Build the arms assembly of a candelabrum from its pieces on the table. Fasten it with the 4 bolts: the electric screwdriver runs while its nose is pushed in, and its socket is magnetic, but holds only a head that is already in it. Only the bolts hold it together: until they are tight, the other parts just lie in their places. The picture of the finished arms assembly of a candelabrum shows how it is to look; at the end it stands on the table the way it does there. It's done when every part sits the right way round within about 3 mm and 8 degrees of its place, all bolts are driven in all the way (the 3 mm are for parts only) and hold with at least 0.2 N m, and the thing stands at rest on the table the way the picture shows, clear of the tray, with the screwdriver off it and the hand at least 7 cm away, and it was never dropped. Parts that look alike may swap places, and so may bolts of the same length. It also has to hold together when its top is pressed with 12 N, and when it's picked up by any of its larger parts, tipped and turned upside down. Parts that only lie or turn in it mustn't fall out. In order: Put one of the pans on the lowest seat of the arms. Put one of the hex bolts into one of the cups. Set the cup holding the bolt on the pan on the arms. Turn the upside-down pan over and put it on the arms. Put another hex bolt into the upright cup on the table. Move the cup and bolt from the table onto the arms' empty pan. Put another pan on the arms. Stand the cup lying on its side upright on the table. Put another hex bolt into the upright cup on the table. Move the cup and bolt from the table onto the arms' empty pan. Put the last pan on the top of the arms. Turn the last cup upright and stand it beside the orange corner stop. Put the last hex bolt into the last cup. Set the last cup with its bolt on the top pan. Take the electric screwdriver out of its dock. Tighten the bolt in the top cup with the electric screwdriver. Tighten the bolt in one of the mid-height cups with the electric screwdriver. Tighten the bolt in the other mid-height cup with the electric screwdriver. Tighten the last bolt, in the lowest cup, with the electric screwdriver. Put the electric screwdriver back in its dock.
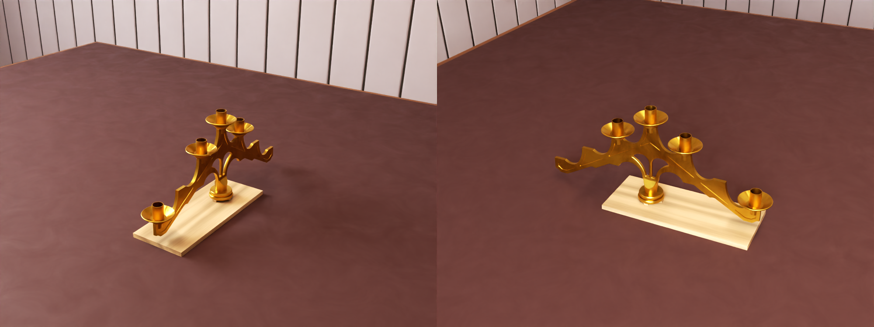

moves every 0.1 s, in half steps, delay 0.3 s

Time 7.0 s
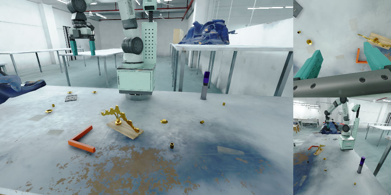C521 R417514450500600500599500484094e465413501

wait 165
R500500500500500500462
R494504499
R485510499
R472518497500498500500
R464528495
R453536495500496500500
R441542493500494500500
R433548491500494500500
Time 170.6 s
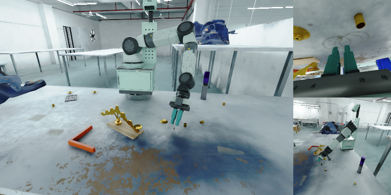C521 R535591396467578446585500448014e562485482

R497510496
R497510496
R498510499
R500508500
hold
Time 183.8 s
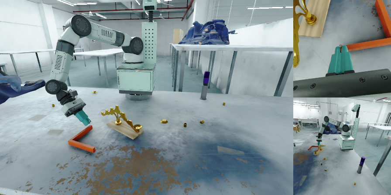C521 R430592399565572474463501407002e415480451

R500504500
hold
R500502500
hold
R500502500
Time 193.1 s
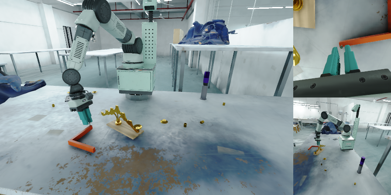C521 R430590400515599495462501408015e449463437

R500496500505500512500
R500498500503500508500
R500500500502500505500
hold
R500500500
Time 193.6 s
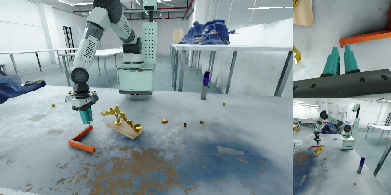C521 R430589400502600500462500407015e460463433

hold
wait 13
R499500497
hold
hold
hold
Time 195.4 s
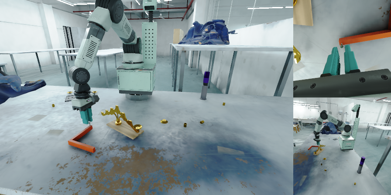C521 R430589400501600500462501407015e461463433

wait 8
R500500500500500500497
R500500500500500500496
R500500500500500500508
R500500500500500500497
hold
hold
hold
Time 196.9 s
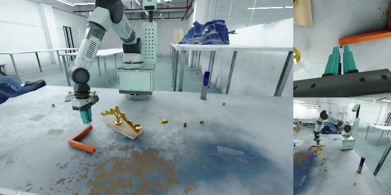C521 R430589400501600500462501407013e461463433

R500500500500500500497
hold
hold
hold
hold
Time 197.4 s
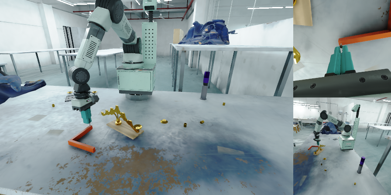C521 R430589400501600500462501407005e461463433

R500500500500500500508
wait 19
R500496500
R503486499
R508478497
R524476492
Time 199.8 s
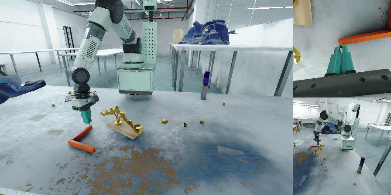C521 R430589400501600500462501407005e461463433

R542478488502498501500
R555480483502496501500
R565478477
R573476474500496500500
R581476473500494500500
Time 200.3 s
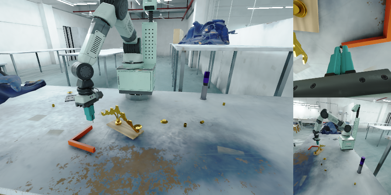C521 R438583397500600501463501407005e469459434

R591476474500494500500
R595478480500494500500
R598482487500494500500
R599486489500494500500
R605486492498492499500
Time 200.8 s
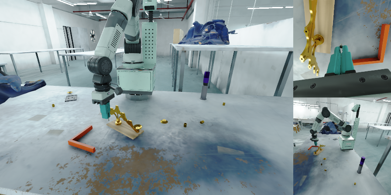C521 R461576390500600501468501405005e486455436

R608488494498492499500
R604494498500492500500
R598500505501492498500
R598504509501492498500
R592508513500492500500
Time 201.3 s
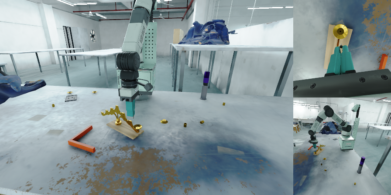C521 R490573389500600500475500403005e503453441

R596510519500492500500
R596512523500494500500
R598514527500494500500
R598516527500494500500
R589518527500494500500
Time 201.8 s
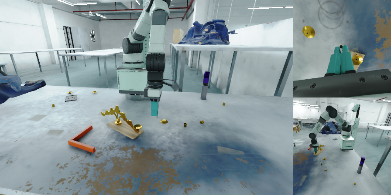C521 R517575393500600501481501402005e518455447

R578520528
R566520529500498500500
R556518526498498499500
R543520522
R529522514500498500500
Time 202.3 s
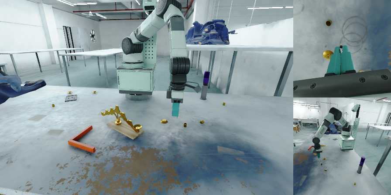C521 R540580401499600501486501401005e531460453

R513518504
R504514502
R500512500
R500508500
hold
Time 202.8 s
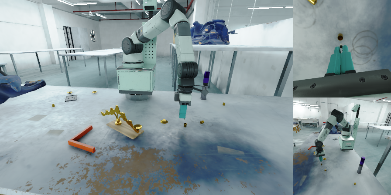C521 R546586404500600500487500401005e536464454

hold
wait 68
R507508499
R514516498
R512522499
R504526500
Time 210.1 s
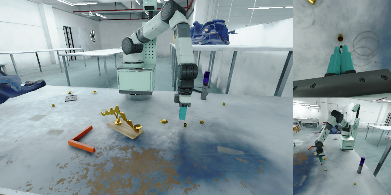C521 R547587404500600500487500401005e536465454

R500520500
R500514500
R500508500
R500504500
hold
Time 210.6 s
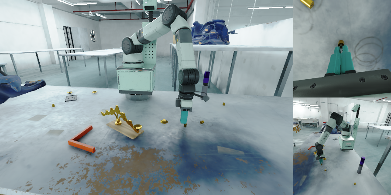C521 R548593404500600500487500401005e537470453

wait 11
R500502500500498500500
R500502500500492500500
R500502500500490500500
hold
hold
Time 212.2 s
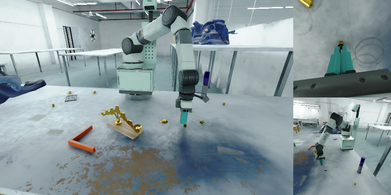C521 R548593404500600500488500401005e537470452

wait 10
R500498500
hold
hold
hold
hold
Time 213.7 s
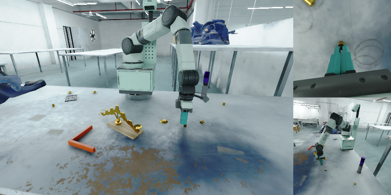C521 R548593404500600500492500400005e537470452

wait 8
R500500500500500500515
R500500500500500500507
hold
hold
hold
hold
hold
hold
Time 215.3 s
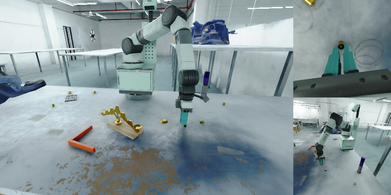C521 R548593404500600500492500400012e537470452

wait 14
R502496501500500500514
R504488500
R505492498
R505508498
R504518500501498498500
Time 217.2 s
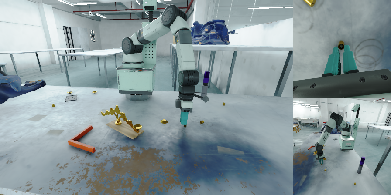C521 R549593404500600500492500400016e537469453

R502516501
R500510500500500500500
R500508500
hold
hold
